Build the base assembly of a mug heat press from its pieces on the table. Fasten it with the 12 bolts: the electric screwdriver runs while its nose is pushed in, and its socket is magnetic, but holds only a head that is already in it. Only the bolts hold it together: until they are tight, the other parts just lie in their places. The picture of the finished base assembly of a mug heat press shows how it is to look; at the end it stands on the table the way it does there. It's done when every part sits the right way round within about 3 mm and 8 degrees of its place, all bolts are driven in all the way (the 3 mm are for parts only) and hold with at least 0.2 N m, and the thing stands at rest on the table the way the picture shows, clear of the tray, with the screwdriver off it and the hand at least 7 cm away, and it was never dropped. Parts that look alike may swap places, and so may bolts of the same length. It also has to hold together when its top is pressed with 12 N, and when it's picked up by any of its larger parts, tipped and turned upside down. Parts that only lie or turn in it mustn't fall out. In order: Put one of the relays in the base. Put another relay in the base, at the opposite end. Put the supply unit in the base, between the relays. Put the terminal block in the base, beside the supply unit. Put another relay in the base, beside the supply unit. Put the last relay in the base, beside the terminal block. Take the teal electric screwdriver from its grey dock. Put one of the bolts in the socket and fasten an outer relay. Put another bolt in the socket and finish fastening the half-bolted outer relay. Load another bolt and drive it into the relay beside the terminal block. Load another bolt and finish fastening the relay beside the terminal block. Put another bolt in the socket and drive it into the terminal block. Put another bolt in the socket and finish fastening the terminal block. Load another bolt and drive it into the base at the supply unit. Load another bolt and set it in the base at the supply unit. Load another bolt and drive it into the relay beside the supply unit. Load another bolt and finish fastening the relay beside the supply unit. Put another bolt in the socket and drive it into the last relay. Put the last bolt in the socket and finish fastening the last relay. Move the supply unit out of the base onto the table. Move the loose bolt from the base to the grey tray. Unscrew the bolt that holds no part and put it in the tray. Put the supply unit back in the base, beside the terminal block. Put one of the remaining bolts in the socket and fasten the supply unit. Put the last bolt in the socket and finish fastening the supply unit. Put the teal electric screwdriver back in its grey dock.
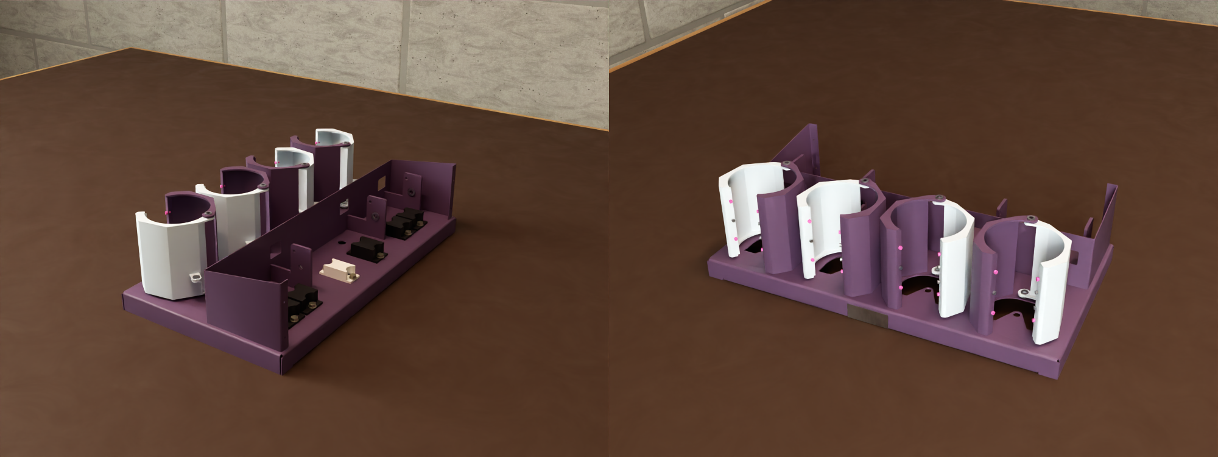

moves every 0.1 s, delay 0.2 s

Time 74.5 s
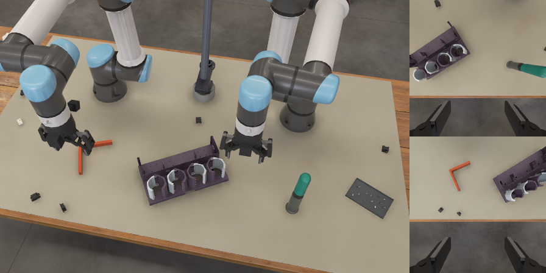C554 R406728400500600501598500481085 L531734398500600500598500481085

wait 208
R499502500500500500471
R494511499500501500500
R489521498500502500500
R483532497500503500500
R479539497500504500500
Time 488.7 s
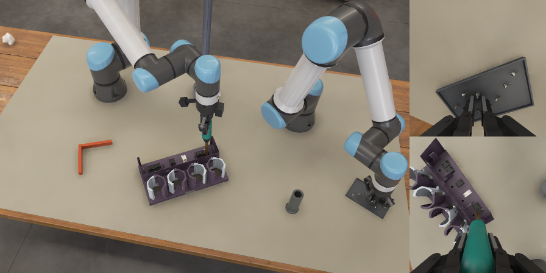C554 R503764450500600501527499596036 L656809404518598510453500588010

hold
hold
hold
hold
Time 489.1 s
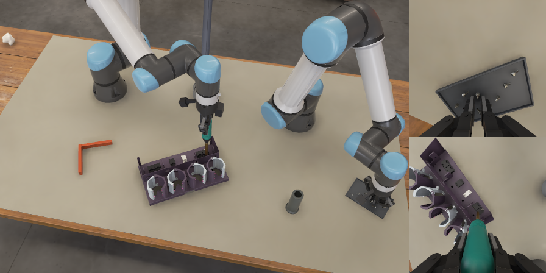C554 R503764450500600501527499596036 L656809404518598510453500588010

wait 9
L500499500
L500498500
hold
hold
hold
L500501500
hold
hold
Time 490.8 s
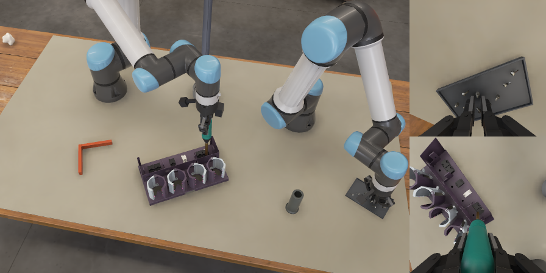C554 R503764450500600501527499596036 L656809404518598510453500588010

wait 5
R500500500 L500500500500500500490
R500502500
R500503500
R500504499
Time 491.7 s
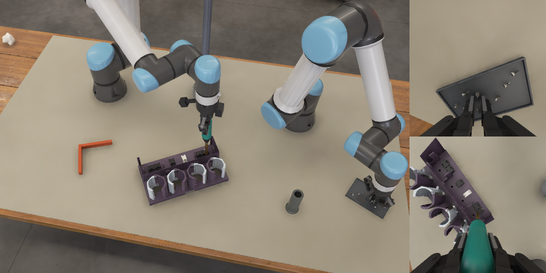C554 R503764450500600501527499596036 L656809404518598510453500588010

R500504499
hold
R501503501
hold
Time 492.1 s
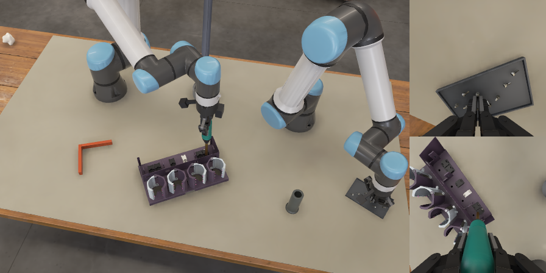C554 R503765450500600501527499596036 L656809404518598510453500588002

R500504501
R499504501
R499503500
hold
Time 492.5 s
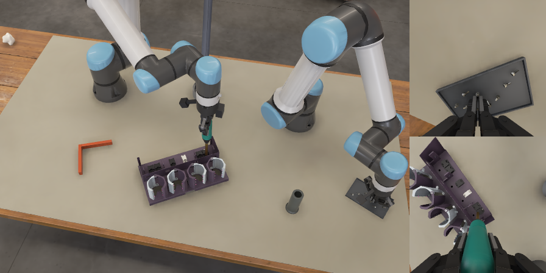C554 R503765450499600501527499596036 L656809404518598510453500588002

R499503499 L500500500500500500506
R500504500 L500501500
L500502500
R501503501 L500502500
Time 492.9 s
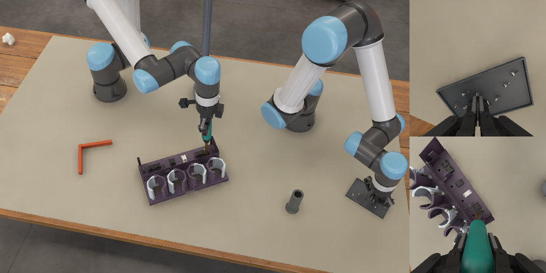C554 R503765450500600501527499596036 L656809404518598510453500588002

L500502500
hold
hold
R499504500
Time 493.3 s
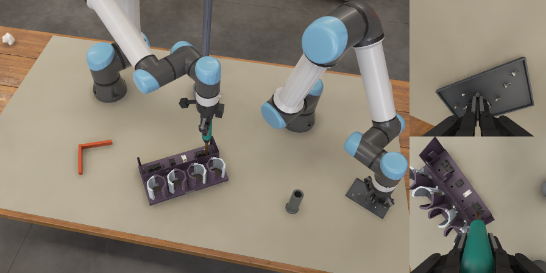C554 R503765450499600501527499596036 L656809404518598510453500588003

hold
hold
hold
hold
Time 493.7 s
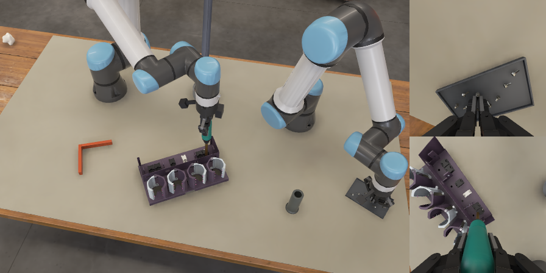C554 R503765450500600501527499596036 L656809404518598510453500588002

hold
hold
R500504500
hold
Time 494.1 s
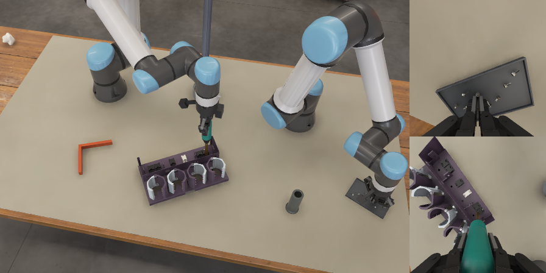C554 R503765450500600501527499596036 L656809404518598510453500588002

hold
hold
hold
hold
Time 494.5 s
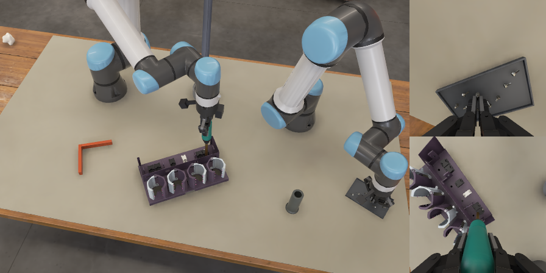C554 R503766450500600501527499596036 L656809404518598510453500588002

R500504500
hold
hold
R500503501500500500500
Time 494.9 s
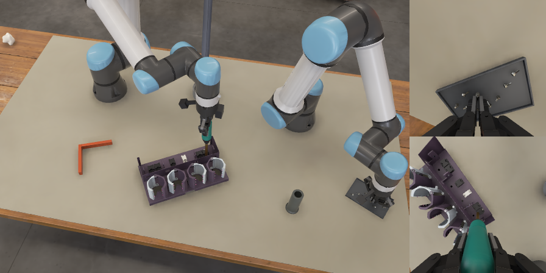C554 R503766450500600501527499596036 L656809404518598510453500588002

hold
hold
hold
hold
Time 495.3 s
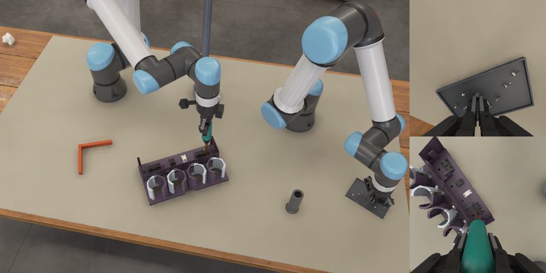C554 R503766450500600501526499596036 L656809404518598510453500588002

hold
hold
hold
hold
hold
L500502500
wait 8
R499502500 L500499500500500500490
R499497500 L500489500
R500490500 L497477500500501501500
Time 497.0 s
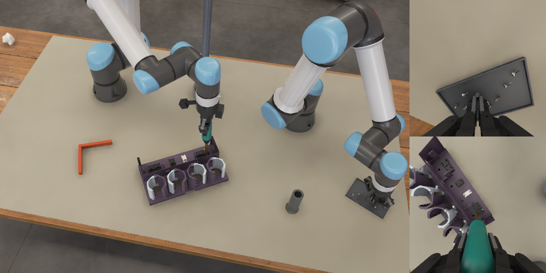C554 R503766450500600501526499596036 L656809404518598510453500588002

R500480501 L486472503502502506500
R500468500 L472474507503504513500
R501458499 L459481512504506520500
R505453498 L450488515505508525500
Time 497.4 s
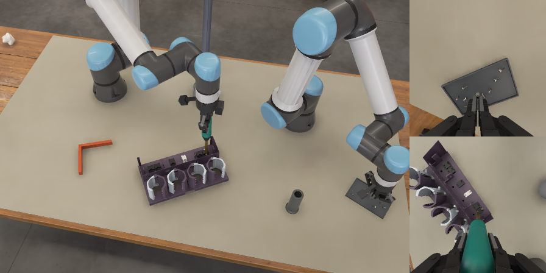C554 R503760450500600501526499596036 L652800404513599511455496589002

R516455494 L447492515504508528500
R527462490 L446492515503508529500
R536471486 L446491516502508529500
R541476484 L446491516501508529500
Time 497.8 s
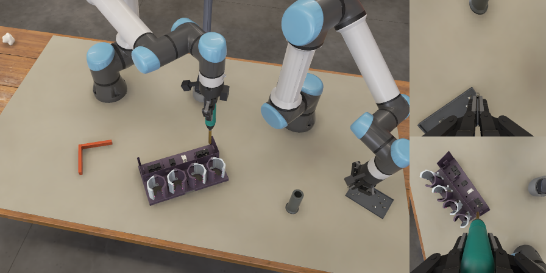C554 R508741448500600501526500596036 L631795411480597516471478593002

R544479484 L446491516500507529500
R544479484 L446490516499506529500
R542480485 L446490515498505529500
R538484485 L446490515497505529500
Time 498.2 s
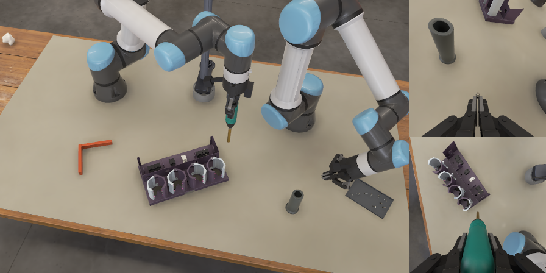C554 R526730442499600501526499596036 L607791418445581521493470595002

R532496488 L446490515496504529500
R522507491 L447490515495503529500
R511512496 L447491515495502529500
R503510499 L448490515494501529500
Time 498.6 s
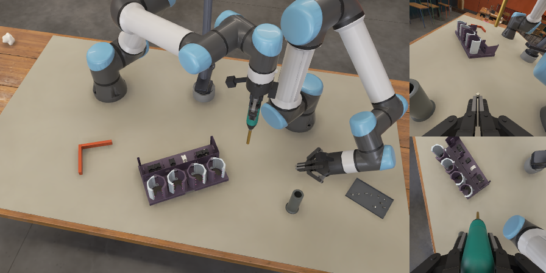C554 R541726436499600501526499596036 L584787424419554522511476597002

L449490515494500528500
L453491514494499525500
L462492511495499521500
L472494508497498516500
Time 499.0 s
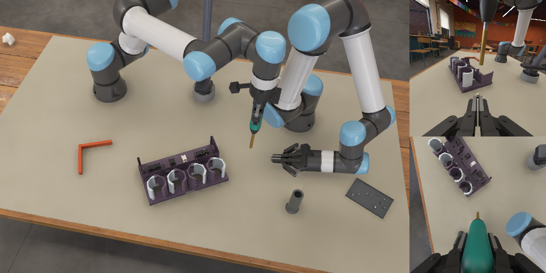C554 R543730435499600501526499596036 L561783431404520521520491598002

R500499500 L480497505498498510500
L486499504499499505500
L489500503
L490500502
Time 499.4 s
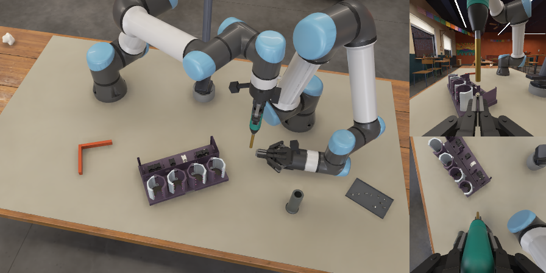C554 R542730435500600501526499596036 L550781434402501519519500598002

L491500502
L493500501
L496500501
hold
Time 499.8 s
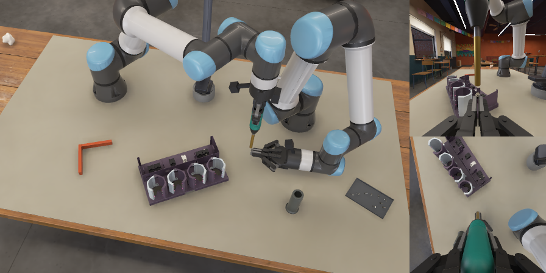C554 R542730435499600501526499596036 L546781435402501519519500598002

L500500500
hold
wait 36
R500501500
R501504500
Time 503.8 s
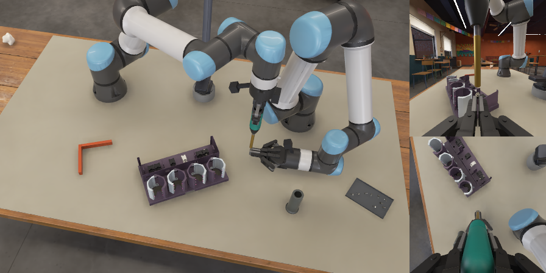C554 R542730435500600501526499596036 L545781435402501519519500598002

R501505500
R500504500
R500502500
R500501501
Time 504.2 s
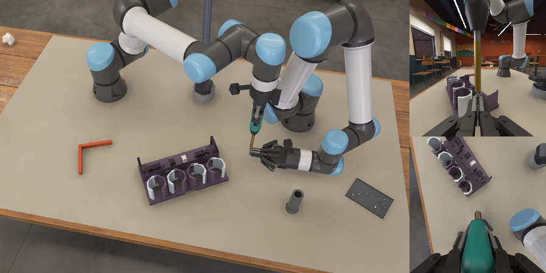C554 R543732435499600501526499596036 L545781435402501519519500598002

R500501501
hold
R501500500 L500499500
R502500500
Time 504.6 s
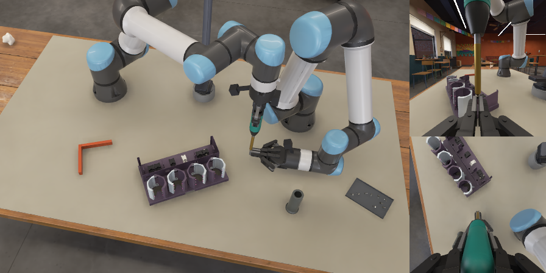C554 R543733435500600501526499596036 L545781435402501519519500598002

R502501500
L500500500500500501500
hold
R500500500
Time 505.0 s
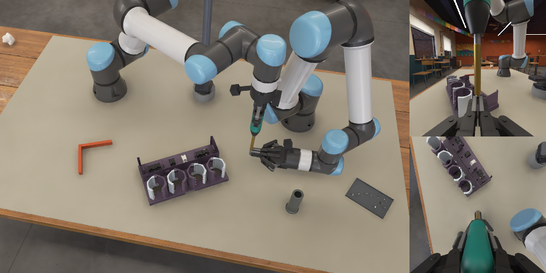C554 R543733435499600501526500596036 L545781435402501519519500598002

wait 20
R500499500
R499498500
R500497500 L500499500500500500508
L500500500500500501500
R501497500
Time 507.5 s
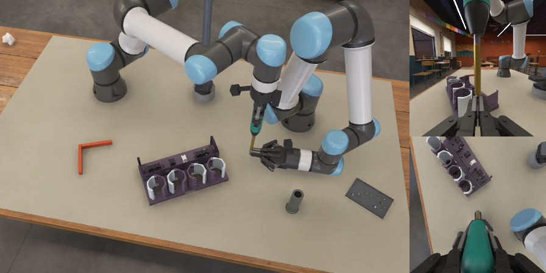C554 R543733435499600501526499596036 L545781435402500519519500598002

R502498500
R502499500
R501502499
R500502499
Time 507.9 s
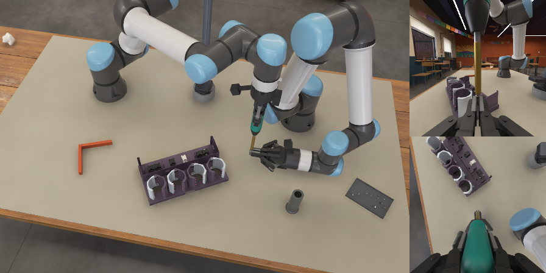C554 R544732435500600501526499596036 L545781435402499519519500598003

R499502500
hold
R498500501
R497499501500503500500
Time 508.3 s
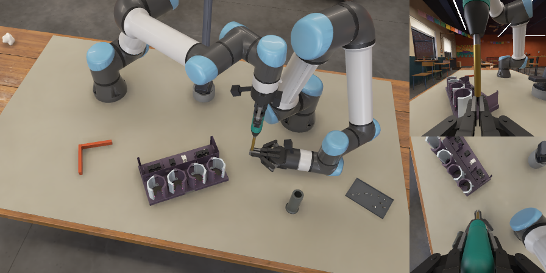C554 R544733435500600501526499596036 L545781435402499519519500598004

R497500500500511500500
R498501500500521500500 L500500500
R499501500500532500500
R500501499500540500500
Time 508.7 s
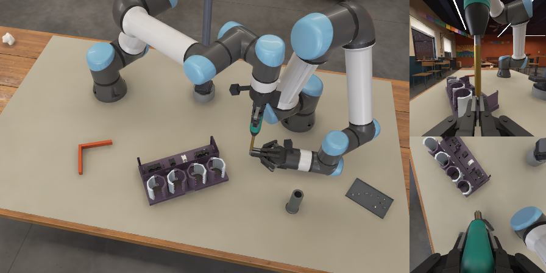C554 R543734435500600501533499594036 L545781435402499519519500598003

R501500499500543500500
R501500500500545500500
R501500501500545500500
R500500501500540500500
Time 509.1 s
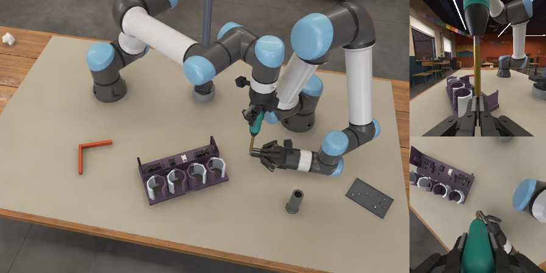C554 R543734435500600501578499562036 L545781435402499519519500598003

R499500501500528500500
hold
R499500500500484500500
R499500499500462500500
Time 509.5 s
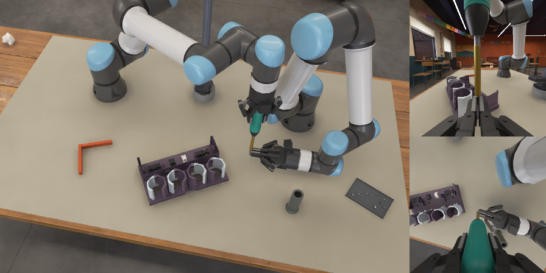C554 R543734435500600501600500510036 L545781435402499519519500598003

R500500499500453500500
R501500499500453500500
R501501500500453500500
R501500500500455500500
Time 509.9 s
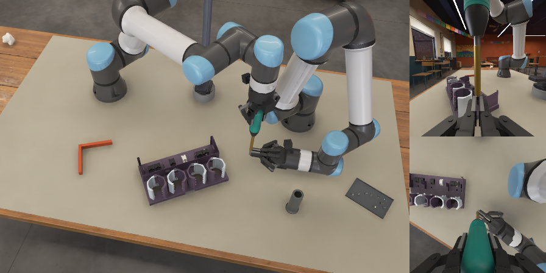C554 R543734435500600501586499552036 L545781435402499519519500598003

R500499501500464500500
R500498501500475500500
R500495500500487500500
R500491500
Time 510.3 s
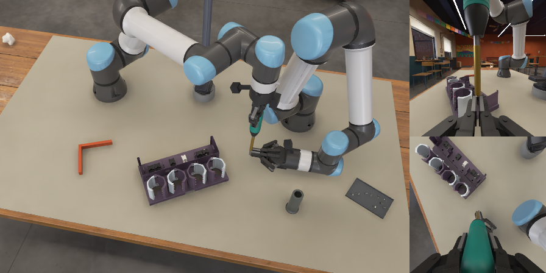C554 R543734435500600501538499593036 L545781435402499519519500598003

R500488500
R500488500
hold
hold
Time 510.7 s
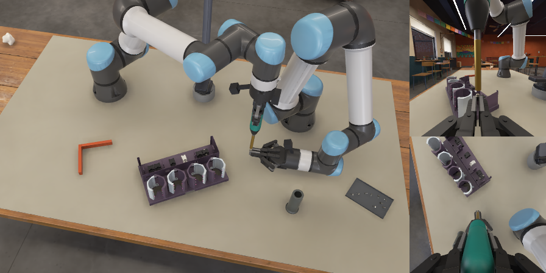C554 R543731435500600501527499596036 L545781435402499519519500598003

hold
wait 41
R500500500
R500504500
R500508500
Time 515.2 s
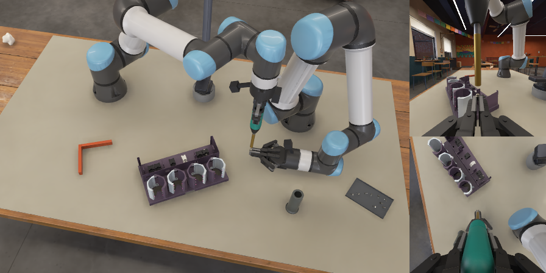C554 R543730435500600501527499596036 L545781435402499519519500598003

R500507500
R500504500500502500500
R500503500500510500500
R501503500500520500500
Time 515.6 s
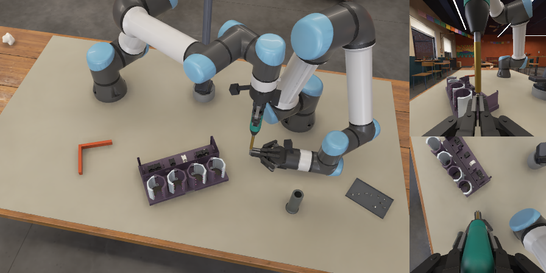C554 R543733435500600501527499596036 L545781435402499519519500598003

R500501500500527500500
R500501500500531500500
R500501500500533500500
R501501500500533500500
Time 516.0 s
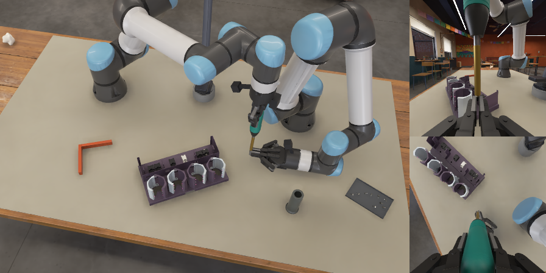C554 R543734435500600501551500586036 L545781435402499519519500598003

R501501500500533500500
R500501501500533500500
R499500501500533499500
R498499500500530499500
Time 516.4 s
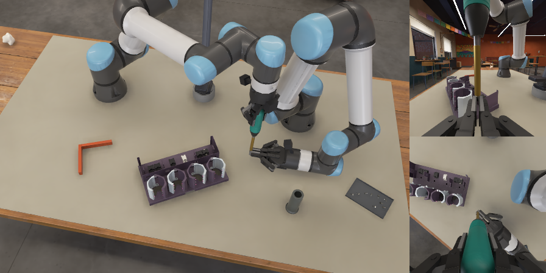C554 R543734435499600501586500550036 L545781435402499519519500598003

R499499499500522500500
hold
R500499499500489500500
R501499499500472500500
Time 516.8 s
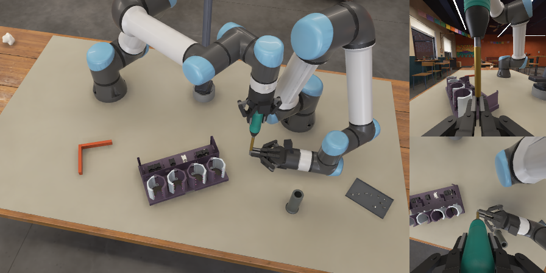C554 R543734435500600501600500510036 L545781435402499519519500598004

R501499500500465500500
R501499501500464500500
R500499501500465500500
R500499501500465500500
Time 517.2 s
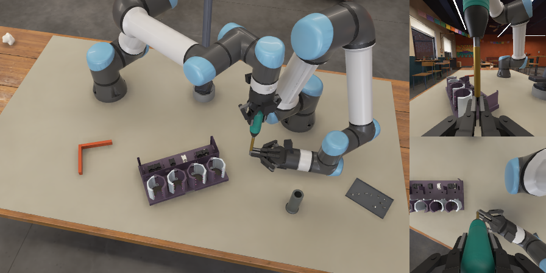C554 R543734435500600501591500541036 L545781435402499519519500598004

R500499500500464500500
R500499500500466500500
R500498500500471500500
R500497500500477500500
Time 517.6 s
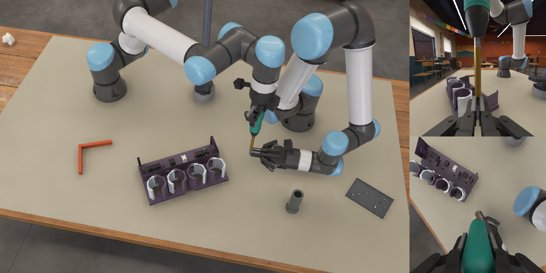C554 R543734435500600501557499582036 L545781435402499519519500598004

R500494500500487500500
R500492500
R500490500
R500490500
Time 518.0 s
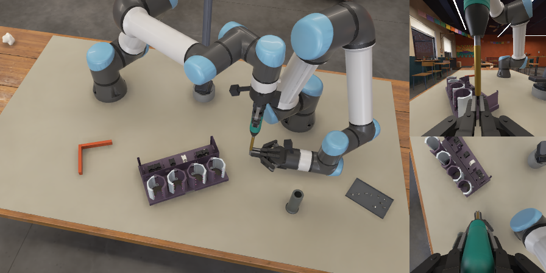C554 R543733435499600501527499596036 L545781435402499519519500598004

R500493500
hold
hold
hold
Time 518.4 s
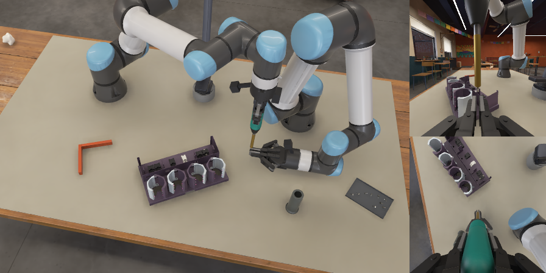C554 R543730435500600501527499596036 L545781435402499519519500598004

hold
hold
hold
hold
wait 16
